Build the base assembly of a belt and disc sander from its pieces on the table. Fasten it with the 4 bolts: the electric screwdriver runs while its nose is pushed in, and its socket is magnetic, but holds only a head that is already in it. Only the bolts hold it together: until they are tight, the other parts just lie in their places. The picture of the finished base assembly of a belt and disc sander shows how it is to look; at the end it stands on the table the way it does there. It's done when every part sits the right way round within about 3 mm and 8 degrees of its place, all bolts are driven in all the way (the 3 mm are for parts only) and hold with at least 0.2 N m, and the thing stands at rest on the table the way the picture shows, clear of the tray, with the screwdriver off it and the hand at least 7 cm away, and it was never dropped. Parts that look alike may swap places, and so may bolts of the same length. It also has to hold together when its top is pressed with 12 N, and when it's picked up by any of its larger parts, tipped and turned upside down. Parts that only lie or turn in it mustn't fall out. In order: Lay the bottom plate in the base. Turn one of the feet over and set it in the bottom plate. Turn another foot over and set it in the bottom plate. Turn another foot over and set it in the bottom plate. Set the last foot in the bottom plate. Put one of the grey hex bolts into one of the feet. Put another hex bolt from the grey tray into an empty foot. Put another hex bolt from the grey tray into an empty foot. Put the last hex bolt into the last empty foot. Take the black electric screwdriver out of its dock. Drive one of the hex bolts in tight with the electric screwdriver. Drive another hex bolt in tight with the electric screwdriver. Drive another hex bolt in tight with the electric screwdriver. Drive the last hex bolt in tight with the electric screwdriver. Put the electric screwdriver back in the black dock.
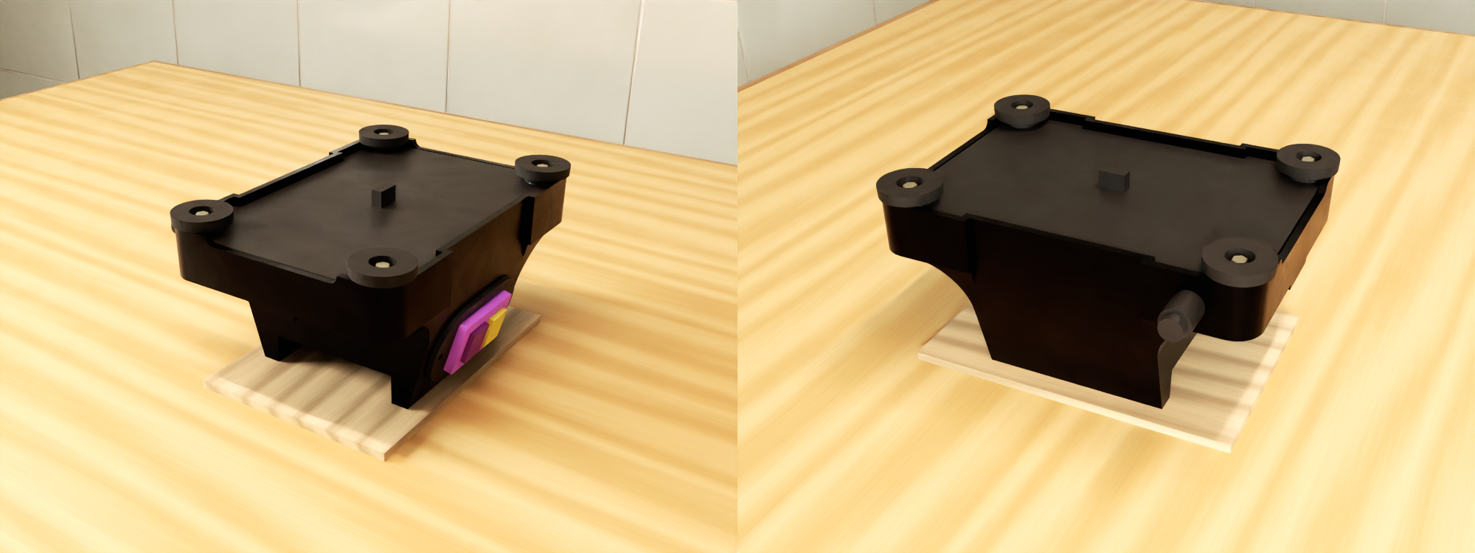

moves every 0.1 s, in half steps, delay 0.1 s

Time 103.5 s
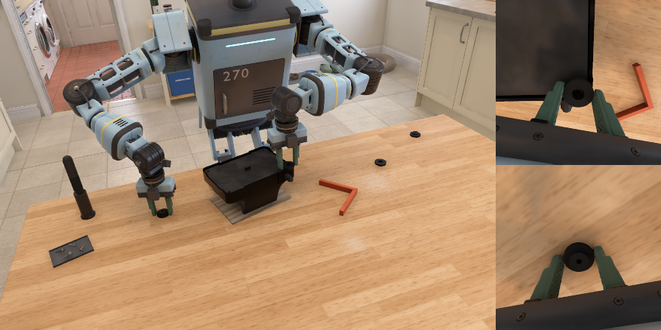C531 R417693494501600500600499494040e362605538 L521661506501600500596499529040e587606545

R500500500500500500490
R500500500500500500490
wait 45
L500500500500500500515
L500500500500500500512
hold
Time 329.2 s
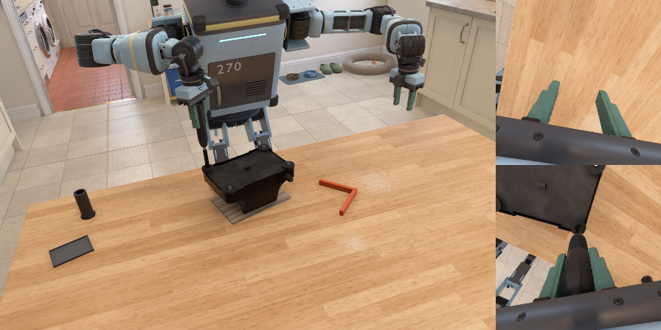C531 R456622509501600500450501413029e383568534 L630648570501600500546500411051e627588647

R500508500
hold
R503508499
hold
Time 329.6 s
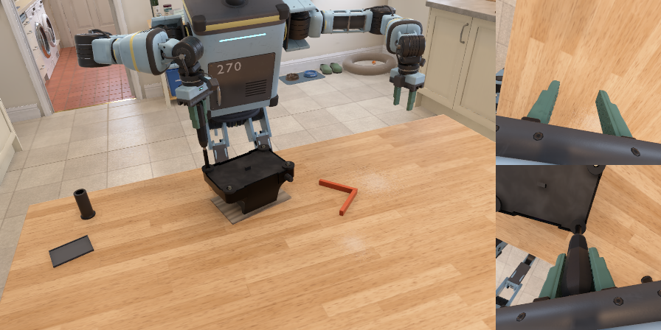C531 R456622509501600500450500413029e383568534 L630648570501600500546500411051e627588647

R500506500
R500506500500500500500
hold
hold
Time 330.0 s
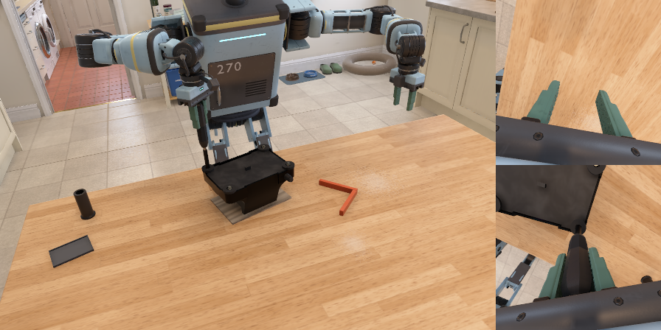C531 R457622509500600500450500413029e383568533 L630648570501600500546500411051e627588647

hold
hold
R498508499
hold
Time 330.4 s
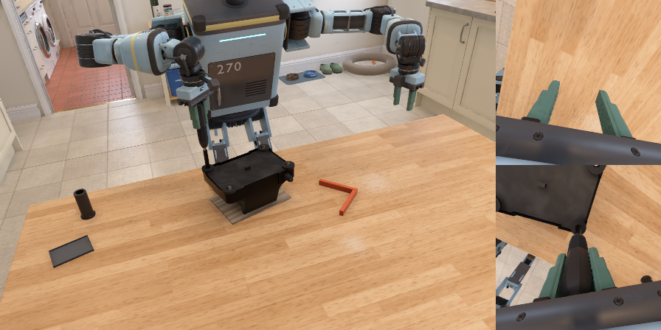C531 R457623509500600500450500413029e383568533 L630648570501600500546500411051e627588647

R500508500
R500508500
R500510500
hold
